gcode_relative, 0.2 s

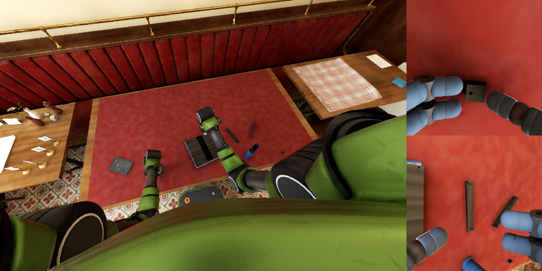R 518 -195 959, 29 -58 -76, 33 -69 65, 47, tips 0 -32 130, 12 31 131, -12 32 131. L 343 259 768, 0 -1 -100, -67 75 0, 21, tips 0 19 130, 12 -18 130, -12 -18 130. Base. Camera 94 -14 1737, 43 -10 -90, -23 -97 0

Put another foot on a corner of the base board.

T1 G91 G1 X0.0 Y0.0 Z0.0 A0.0 B0.0 C0.0 S46.9
T2 G91 G1 X-0.5 Y0.1 Z-0.5 A0.0 B0.0 C0.0 S21.2
